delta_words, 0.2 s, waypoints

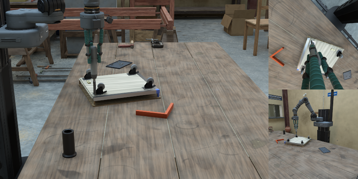R -178 443 1672, -1 100 1, -99 -1 14, 33. Base. Camera 649, 0 33 94, 100 1 0

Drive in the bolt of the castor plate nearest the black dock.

R left 1 away 1 ccw 3 close 14
